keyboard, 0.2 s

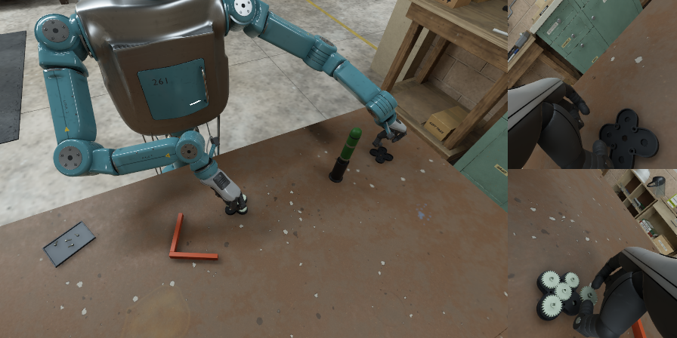R -52 699 406, 0 100 0, 79 0 -61, 12, tips 18 28 107, 18 65 108, 6 45 64. L 507 709 675, 0 100 0, -94 0 -34, 29, tips 16 -17 107, 16 -77 107, 7 -44 74. Base. Camera 744, 2 79 61, 100 -3 0

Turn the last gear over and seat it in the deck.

R> f4 x4
